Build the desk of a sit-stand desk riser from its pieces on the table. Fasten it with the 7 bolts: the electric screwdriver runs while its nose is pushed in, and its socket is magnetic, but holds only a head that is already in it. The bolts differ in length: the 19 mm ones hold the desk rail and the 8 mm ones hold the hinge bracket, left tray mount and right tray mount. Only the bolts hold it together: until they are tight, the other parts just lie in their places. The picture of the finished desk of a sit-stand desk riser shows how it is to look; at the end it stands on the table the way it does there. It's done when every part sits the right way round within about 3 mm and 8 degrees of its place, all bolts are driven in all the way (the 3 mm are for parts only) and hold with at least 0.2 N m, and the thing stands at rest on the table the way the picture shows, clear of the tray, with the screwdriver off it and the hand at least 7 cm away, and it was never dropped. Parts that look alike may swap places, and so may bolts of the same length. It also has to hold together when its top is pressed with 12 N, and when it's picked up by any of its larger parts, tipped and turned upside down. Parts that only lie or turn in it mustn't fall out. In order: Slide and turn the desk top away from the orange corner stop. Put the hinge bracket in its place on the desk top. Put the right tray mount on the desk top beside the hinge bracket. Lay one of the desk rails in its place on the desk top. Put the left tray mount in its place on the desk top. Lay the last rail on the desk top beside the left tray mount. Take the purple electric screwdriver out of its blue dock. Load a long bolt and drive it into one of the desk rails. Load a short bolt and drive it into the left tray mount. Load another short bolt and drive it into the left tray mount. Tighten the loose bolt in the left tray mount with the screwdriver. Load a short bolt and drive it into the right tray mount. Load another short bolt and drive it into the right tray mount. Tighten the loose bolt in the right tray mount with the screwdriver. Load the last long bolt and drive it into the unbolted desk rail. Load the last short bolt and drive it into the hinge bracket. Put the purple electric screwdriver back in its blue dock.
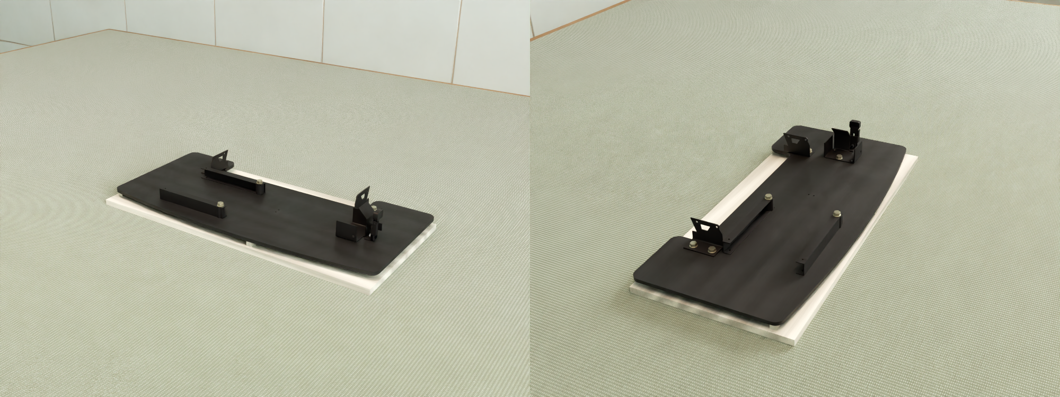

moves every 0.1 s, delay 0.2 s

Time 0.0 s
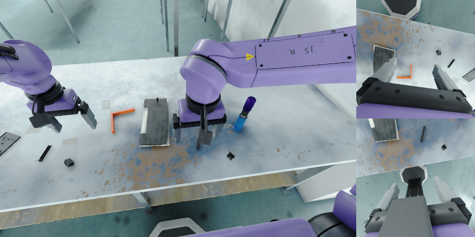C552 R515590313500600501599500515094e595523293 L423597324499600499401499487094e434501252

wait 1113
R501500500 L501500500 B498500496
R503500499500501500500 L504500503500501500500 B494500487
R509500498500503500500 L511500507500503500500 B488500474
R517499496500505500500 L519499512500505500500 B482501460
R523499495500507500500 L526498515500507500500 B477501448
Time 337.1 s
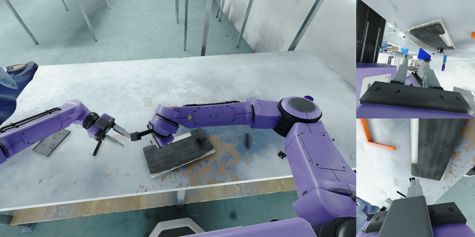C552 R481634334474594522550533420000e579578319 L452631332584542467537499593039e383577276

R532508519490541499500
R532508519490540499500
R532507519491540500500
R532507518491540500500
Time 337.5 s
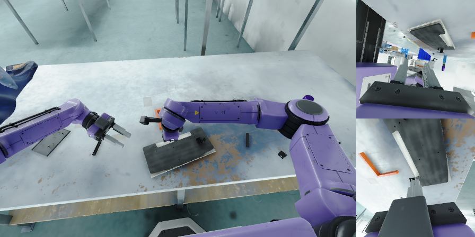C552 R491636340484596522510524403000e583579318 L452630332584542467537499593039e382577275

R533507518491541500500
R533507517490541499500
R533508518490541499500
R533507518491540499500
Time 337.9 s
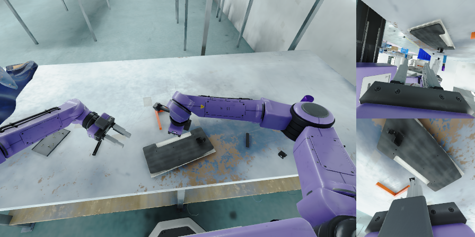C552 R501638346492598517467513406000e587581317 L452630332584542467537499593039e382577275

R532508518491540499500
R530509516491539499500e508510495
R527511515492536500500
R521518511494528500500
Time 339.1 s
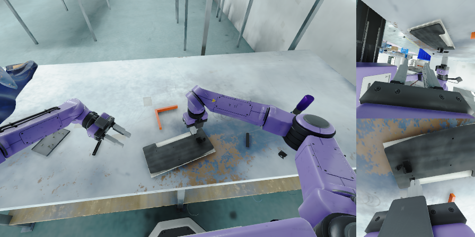C552 R519652357500600499408500461000e591589313 L452630332584542467537499593039e382577275

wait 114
R500502500
R500504500
R500506500
R500507500
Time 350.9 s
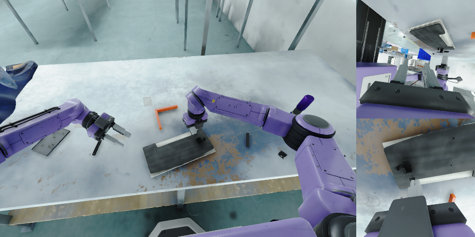C552 R519652357500600500408500460000e591589313 L452630332584542467537499593039e382577275

R500508500
R500508500
R500508500
R500508500
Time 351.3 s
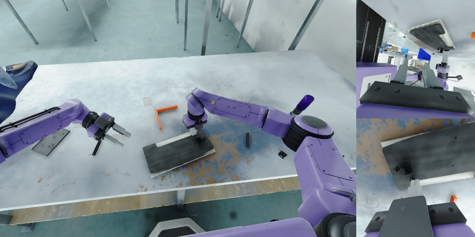C552 R519654357500600500408500460000e590590313 L452630332584542467537499593039e382577275

R500508500
R500508500
R500508500
R500508500
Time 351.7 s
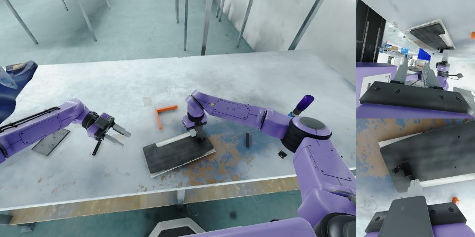C552 R519657357500600500408500460000e590591313 L452630332584542467537499593039e382577275

R500506500499500500500
R500500500500500500500
hold
R500500500500500500500
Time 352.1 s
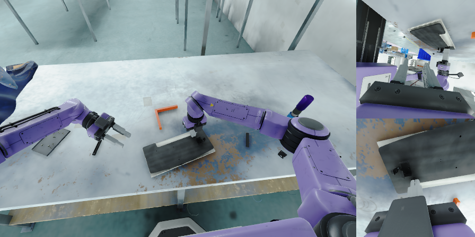C552 R519658358500600499408500460000e590591314 L452630332584542467537499593039e382577276

hold
hold
hold
hold
hold
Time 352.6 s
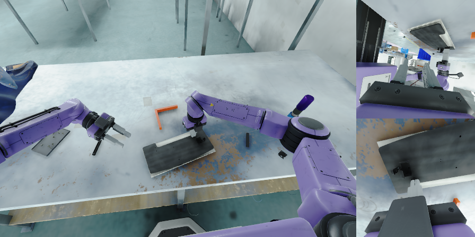C552 R519658357500600499408500460000e590591313 L452630332584542467537499593039e382577275

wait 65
R500500500500500500514
R500500500500500500508
hold
hold
hold
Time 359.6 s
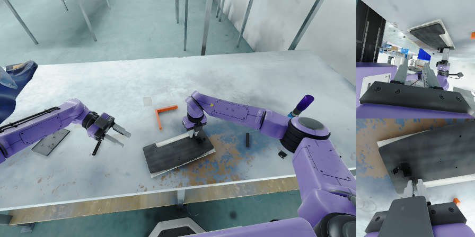C552 R519658357500600499408500460014e590591313 L452630332584542467537499593039e382577275

hold
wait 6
R500497500
R501490500
R501481500
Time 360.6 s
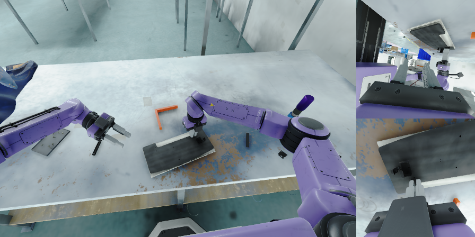C552 R519658357500600499408500460006e590591313 L452630332584542467537499593039e382577275

R500471500
R504465500500501500500
R516465501500504500500
R532471502500508500515
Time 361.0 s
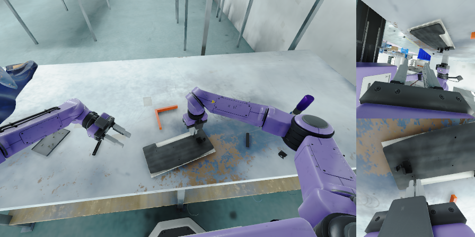C552 R519653357500600499408500460006e590589313 L452630332584542467537499593039e382577275

R547483503500513500500
R557495503499515499500
R562503504499517499500
R564506505500517499500e536501473
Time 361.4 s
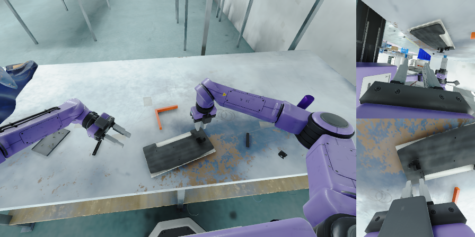C552 R529644358500600500405500469021e597584311 L452630332584542467537499593039e383577275

R566507505500518500500
R566507505500518500500
R566508504500518499500
R565508504500517499500
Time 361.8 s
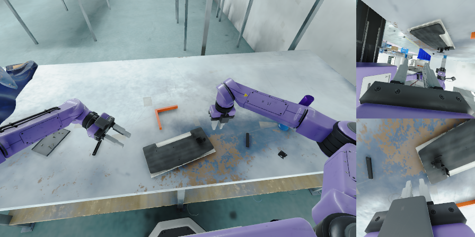C552 R549646360500600500401500487021e609584303 L452630332584542467537499593039e383577275

R565508502500517499500
R565507502500517499500
R563507501500517500500
R558510501500516500500
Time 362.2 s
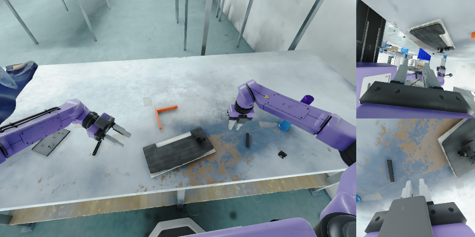C552 R566648361500600499400500503021e617583295 L452630332584542467537499593039e382577275

R547517501500513500500
R534523502500510499500
R519526501
R509523501
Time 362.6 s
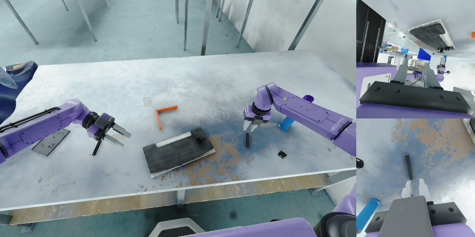C552 R586652362500600499402500522021e623581288 L452630332584542467537499593039e382577275

R503515500
hold
hold
hold
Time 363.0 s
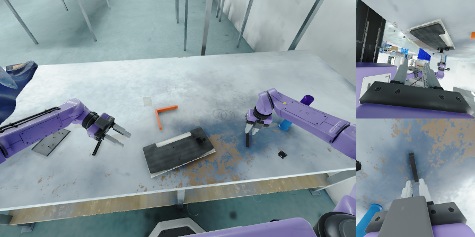C552 R589659362501600499403501525021e623583288 L452630332584542467537499593039e382577275

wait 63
R500502499
R499504499e500505498
R498506498
R498506498501501500500
